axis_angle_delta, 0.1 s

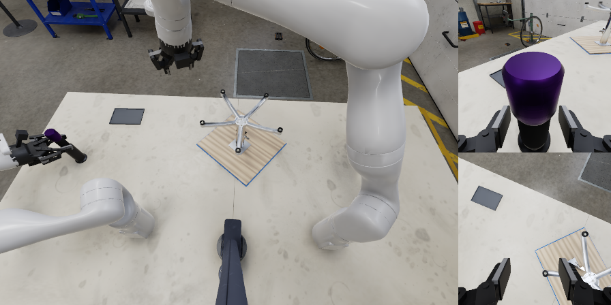R 421 176 1169, 36 19 -91, 43 -90 -1, 58. L 320 662 881, 66 -65 -37, -71 -71 0, 59. Camera -93 4 1570, 51 3 -86, 6 -100 0

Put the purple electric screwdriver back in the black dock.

right position: 0.0 0.0 0.0; rotation: 0.04 -0.99 0.14 0.1
left position: -0.1 0.1 0.1; rotation: -0.06 -0.95 0.29 0.1; gripper: 5.8
